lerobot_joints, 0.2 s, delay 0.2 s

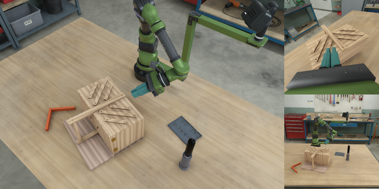R joints -17 19 49 116 -108 112 -82, 327 183 995, 68 -57 -45, -64 -77 0, 6. Camera 813 622 1745, -50 -41 -76, -63 77 0
{"j1.pos": -17.1, "j2.pos": 19.3, "j3.pos": 49.4, "j4.pos": 116.3, "j5.pos": -108.3, "j6.pos": 112.2, "j7.pos": -82.0, "grip.pos": 6}

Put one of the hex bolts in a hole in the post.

{"j1.pos": -27.2, "j2.pos": 26.5, "j3.pos": 33.0, "j4.pos": 118.7, "j5.pos": -127.7, "j6.pos": 128.3, "j7.pos": -80.8, "grip.pos": 0}
